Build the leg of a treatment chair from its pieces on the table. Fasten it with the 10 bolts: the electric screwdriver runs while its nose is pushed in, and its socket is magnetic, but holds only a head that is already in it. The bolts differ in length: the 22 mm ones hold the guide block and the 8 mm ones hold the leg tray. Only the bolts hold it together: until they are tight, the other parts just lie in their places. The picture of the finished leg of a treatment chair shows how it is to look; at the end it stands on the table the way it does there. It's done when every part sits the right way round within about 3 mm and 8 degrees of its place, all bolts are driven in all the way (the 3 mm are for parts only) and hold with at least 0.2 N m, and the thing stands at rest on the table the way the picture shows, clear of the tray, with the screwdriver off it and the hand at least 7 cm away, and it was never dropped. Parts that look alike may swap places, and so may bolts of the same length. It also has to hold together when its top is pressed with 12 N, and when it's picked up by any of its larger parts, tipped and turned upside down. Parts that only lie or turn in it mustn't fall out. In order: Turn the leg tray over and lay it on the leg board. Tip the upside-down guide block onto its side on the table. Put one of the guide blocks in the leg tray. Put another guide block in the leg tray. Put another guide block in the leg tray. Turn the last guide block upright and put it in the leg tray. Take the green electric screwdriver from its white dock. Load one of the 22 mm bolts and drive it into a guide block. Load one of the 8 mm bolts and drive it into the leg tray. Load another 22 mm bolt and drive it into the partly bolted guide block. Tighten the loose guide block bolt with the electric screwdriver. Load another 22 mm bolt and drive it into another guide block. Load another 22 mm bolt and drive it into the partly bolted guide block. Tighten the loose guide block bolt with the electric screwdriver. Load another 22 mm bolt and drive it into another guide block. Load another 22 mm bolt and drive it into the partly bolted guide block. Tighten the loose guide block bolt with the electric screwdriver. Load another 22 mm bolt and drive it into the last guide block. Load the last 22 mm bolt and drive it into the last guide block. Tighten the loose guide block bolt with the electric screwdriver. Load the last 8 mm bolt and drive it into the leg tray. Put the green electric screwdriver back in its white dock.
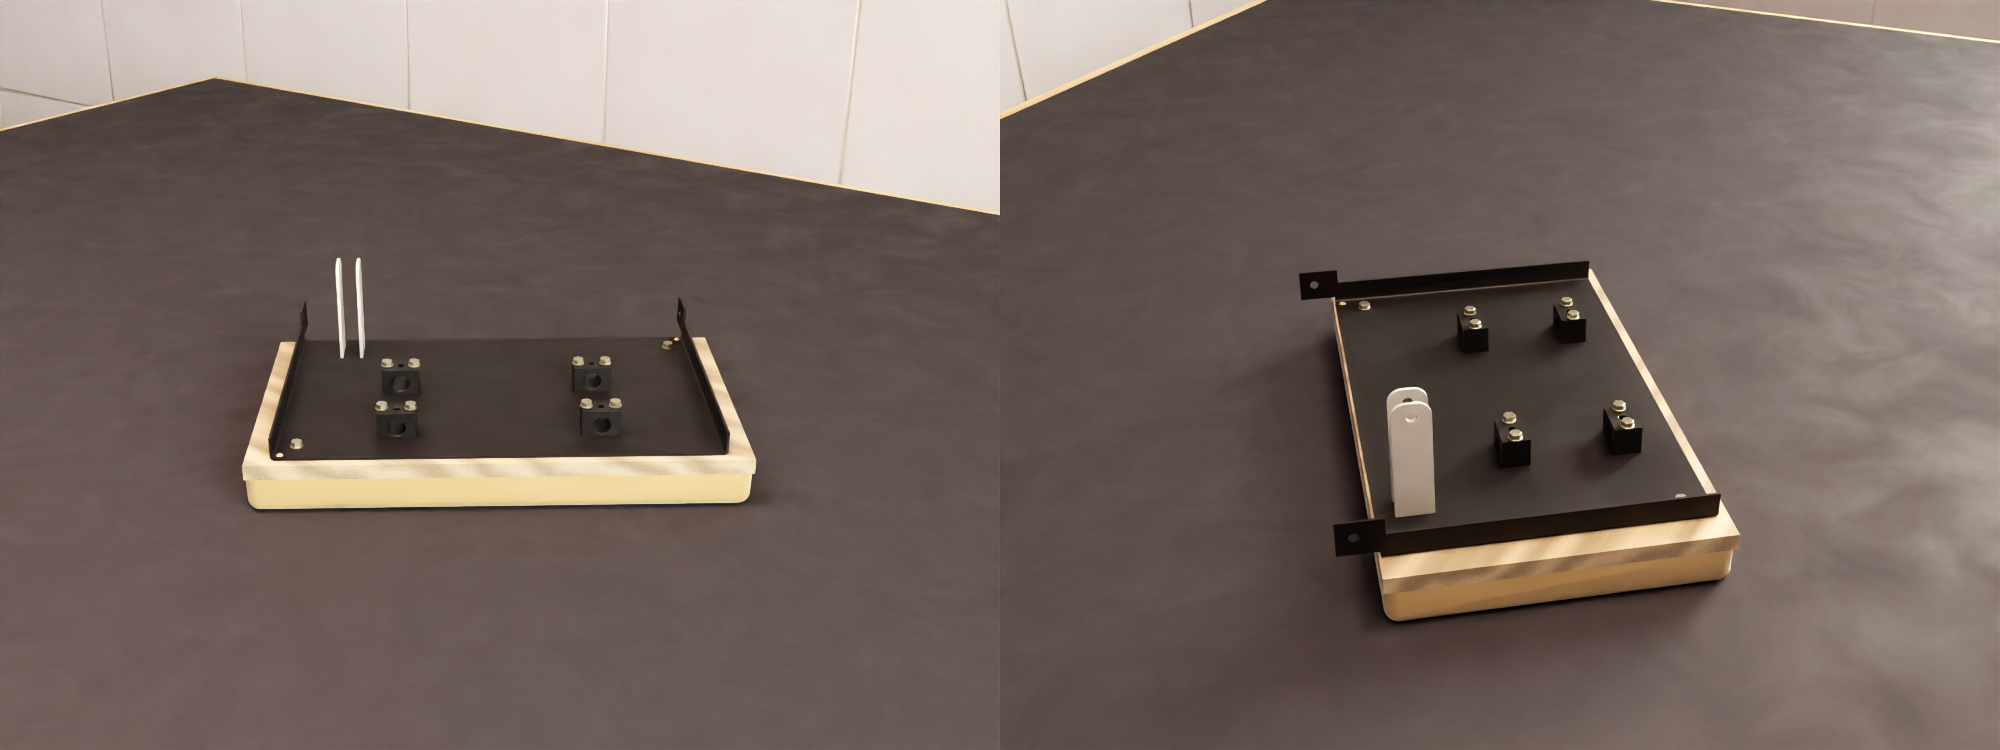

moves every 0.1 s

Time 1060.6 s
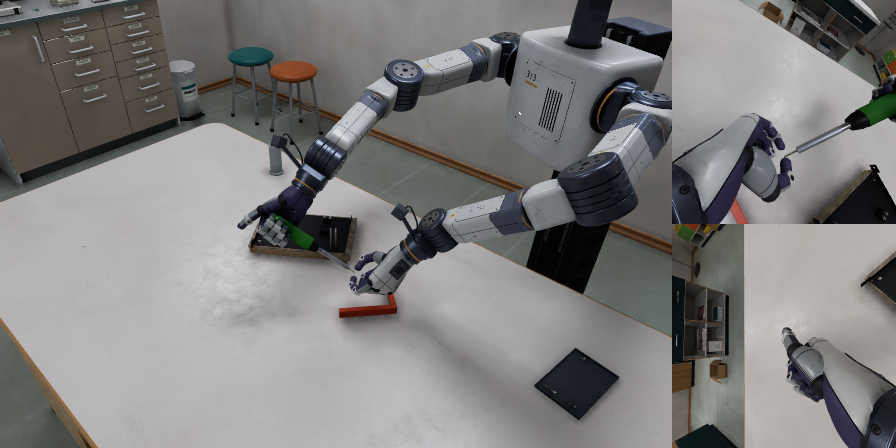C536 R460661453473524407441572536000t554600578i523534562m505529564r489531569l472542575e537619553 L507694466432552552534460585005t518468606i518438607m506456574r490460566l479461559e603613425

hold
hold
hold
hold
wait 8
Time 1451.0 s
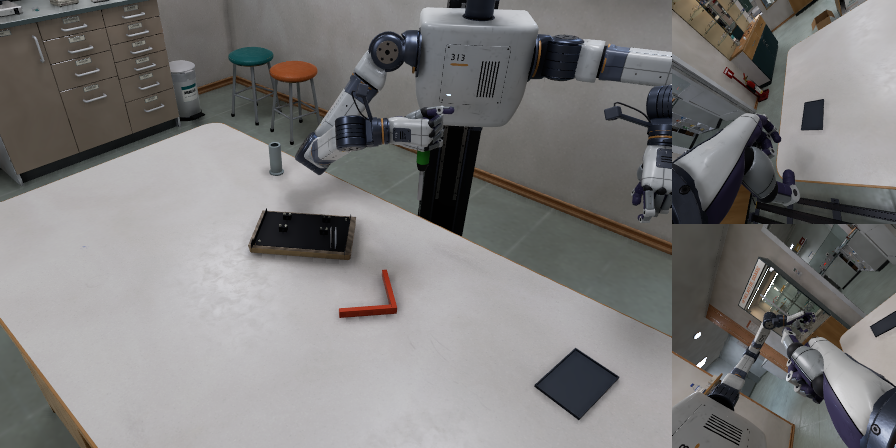C536 R559622522581492558557495418000t554600578i523535561m505528562r489529566l472540574e483677577 L648648460500600500528500596029t516483607i516423607m506456574r490460566l479461559e717606540

R500469501e500468500 L500469501e500469500
R500467500e500467500 L500468500e500468500
R500470500e501468502 L500471500e500470499
R500476500e502472503 L500476500e500476499
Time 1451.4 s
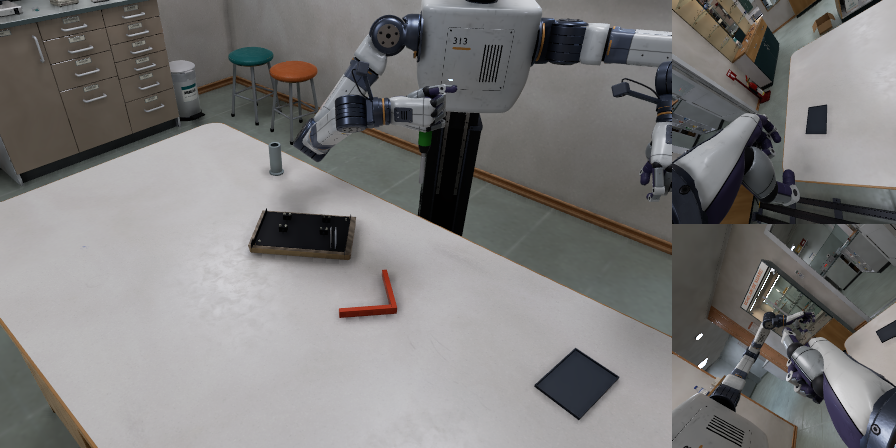C536 R559610522581492558557495418000t554600578i523535561m505528562r489529566l472540574e482666576 L648636460500600500528500596029t516483607i516423607m506456574r490460566l479461559e717594540

R501484500e503479504 L500485500
L501493500
hold
hold
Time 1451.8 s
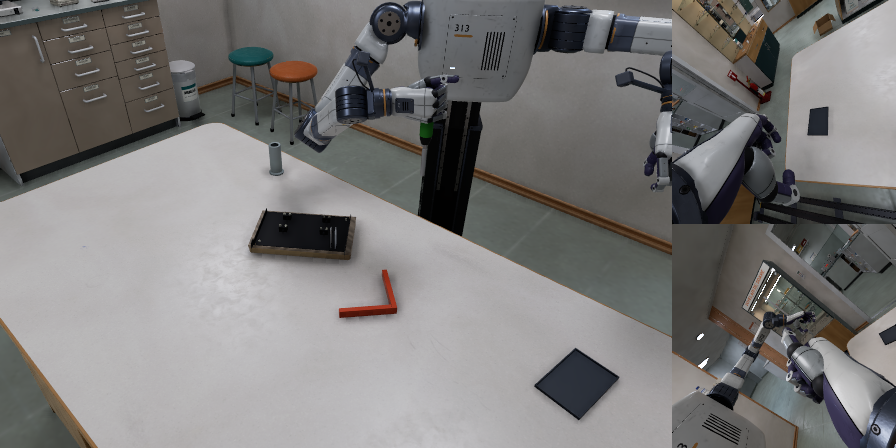C536 R560607523581492558558495418000t554600578i523535561m505528562r489529566l472540574e483661578 L648632460500600500528500596029t516483607i516423607m506456574r490460566l479461559e717589540

hold
hold
hold
R499499500 B500499497
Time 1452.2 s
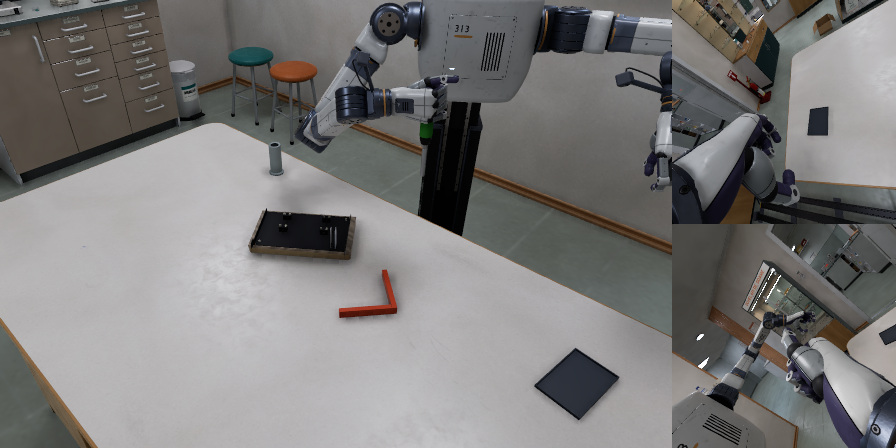C536 R560606522581492558557495418000t554600578i523535561m505528562r489529566l472540574e483661578 L648632460500600500528500596029t516483607i516423607m506456574r490460566l479461559e717589540

L499500500 B497495489
B493491478
B490487467
B488482456
